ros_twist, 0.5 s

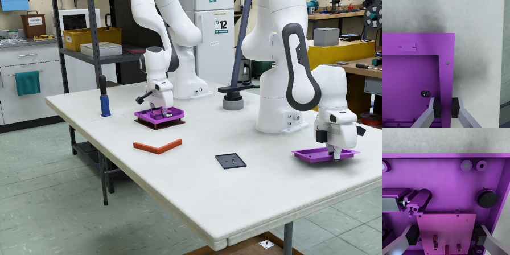R 383 -48 42, 0 -1 -100, 8 -100 1, 77. L 166 772 40, 5 16 -98, 31 93 17, 14. Camera 1185 1633 555, -48 -82 -31, -86 51 -4

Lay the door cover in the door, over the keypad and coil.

right_twist: {linear: {x: 0.002, y: 0.000, z: 0.052}, angular: {x: -0.02, y: 0.02, z: -0.05}}
right_gripper: {position: 0.077}
left_twist: {linear: {x: -0.002, y: -0.012, z: 0.059}, angular: {x: 0.00, y: 0.02, z: 0.01}}
left_gripper: {position: 0.000}
